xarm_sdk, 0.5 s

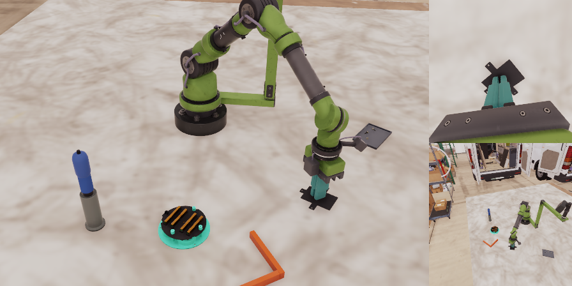R 345 354 43, 0 0 -100, 84 54 0, 5. Camera 1184 208 787, -80 -11 -59, -13 99 0
arm.set_servo_cartesian([344.8, 353.7, 42.7, 179.9, -0.2, 122.8])
arm.set_gripper_position(42)

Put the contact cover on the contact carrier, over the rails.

arm.set_servo_cartesian([379.6, 269.5, 51.3, 179.7, 0.0, 172.3])
arm.set_gripper_position(0)
